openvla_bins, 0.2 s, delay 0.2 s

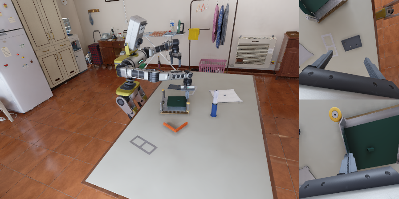R 322 -21 1472, 9 85 52, -98 0 18, 1. L 254 -345 1681, 9 85 52, -60 -37 71, 97. Base. Camera 873, -9 -85 -52

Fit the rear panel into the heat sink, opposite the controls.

127 127 128 127 128 128 0 128 128 128 128 128 128 225 128 128 128
